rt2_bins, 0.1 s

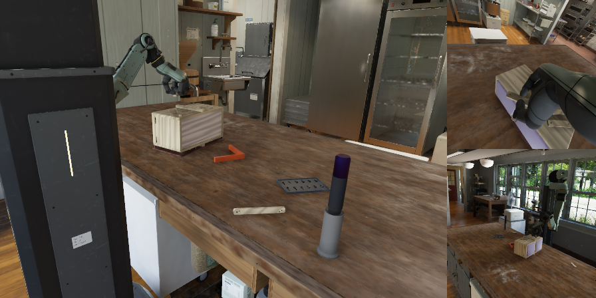R 273 -591 212, 23 -18 -96, -72 -69 -5, 3, tips 23 39 129, 25 68 131, 8 54 76, -13 52 68. Base. Camera -886 163 425, 70 -63 -32, -66 -75 2

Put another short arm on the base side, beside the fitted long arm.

0 113 129 127 128 127 134 255 128 128 128 128 128 128 128 128 128 128 128 128 128 128 128
